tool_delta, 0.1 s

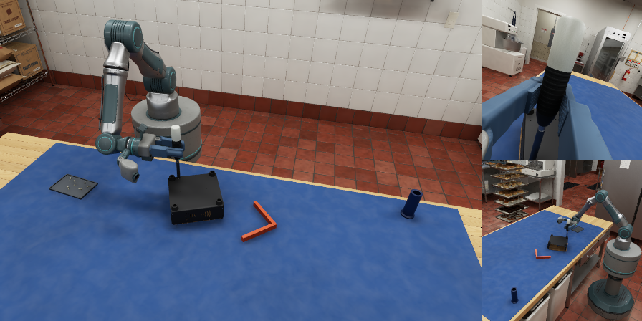R -183 683 969, 99 2 -13, -13 0 -99, 26. Base. Camera 884, 2 59 81, 100 -3 0

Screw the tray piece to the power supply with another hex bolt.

R500500500500500501474 B500500500
